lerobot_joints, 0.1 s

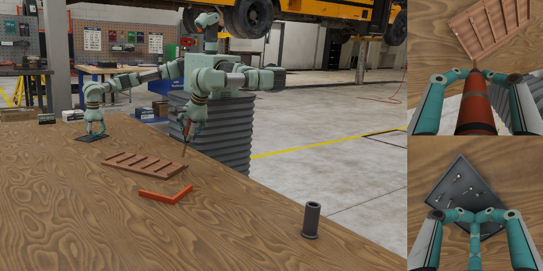R joints 71 30 -77 75 -141 109 -38, 582 -201 4, 0 0 -100, -68 -73 0, 1, tips 0 -9 131, 7 4 130, -8 4 130. L joints 108 80 -107 95 -96 102 -77, 413 437 156, 0 -39 -92, 50 -80 34, 26, tips 0 22 145, 18 -10 145, -18 -10 145. Torso joints 289. Base. Camera 1074 1505 502, -54 -80 -27, -83 55 4
{"right_j1.pos": 71.5, "right_j2.pos": 29.7, "right_j3.pos": -76.8, "right_j4.pos": 75.0, "right_j5.pos": -141.4, "right_j6.pos": 108.6, "right_j7.pos": -38.4, "right_grip.pos": 1, "right_thumb_x.pos": 0.0, "right_thumb_y.pos": -9.1, "right_thumb_z.pos": 130.8, "right_index_x.pos": 6.9, "right_index_y.pos": 3.6, "right_index_z.pos": 129.9, "right_middle_x.pos": -7.6, "right_middle_y.pos": 4.3, "right_middle_z.pos": 129.8, "left_j1.pos": 107.9, "left_j2.pos": 79.5, "left_j3.pos": -107.2, "left_j4.pos": 95.0, "left_j5.pos": -96.1, "left_j6.pos": 101.7, "left_j7.pos": -77.4, "left_grip.pos": 19, "left_thumb_x.pos": 0.0, "left_thumb_y.pos": 21.9, "left_thumb_z.pos": 145.2, "left_index_x.pos": 18.1, "left_index_y.pos": -9.9, "left_index_z.pos": 144.9, "left_middle_x.pos": -18.3, "left_middle_y.pos": -10.2, "left_middle_z.pos": 145.0, "t1.pos": 288.8, "forward.pos": 0.0, "left.pos": 0.0, "turn_left.pos": 0.0}

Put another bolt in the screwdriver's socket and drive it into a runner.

{"right_j1.pos": 71.8, "right_j2.pos": 29.1, "right_j3.pos": -76.9, "right_j4.pos": 72.0, "right_j5.pos": -140.9, "right_j6.pos": 107.8, "right_j7.pos": -40.2, "right_grip.pos": 0, "right_thumb_x.pos": 0.0, "right_thumb_y.pos": -6.8, "right_thumb_z.pos": 129.1, "right_index_x.pos": 1.9, "right_index_y.pos": 1.6, "right_index_z.pos": 126.9, "right_middle_x.pos": -3.7, "right_middle_y.pos": 2.1, "right_middle_z.pos": 127.4, "left_j1.pos": 108.0, "left_j2.pos": 79.5, "left_j3.pos": -107.1, "left_j4.pos": 95.0, "left_j5.pos": -96.2, "left_j6.pos": 101.9, "left_j7.pos": -77.4, "left_grip.pos": 8, "left_thumb_x.pos": -1.0, "left_thumb_y.pos": -5.1, "left_thumb_z.pos": 130.2, "left_index_x.pos": -17.9, "left_index_y.pos": 9.2, "left_index_z.pos": 114.9, "left_middle_x.pos": 19.6, "left_middle_y.pos": 7.8, "left_middle_z.pos": 113.9, "t1.pos": 288.7, "forward.pos": 0.0, "left.pos": 0.0, "turn_left.pos": 0.0}
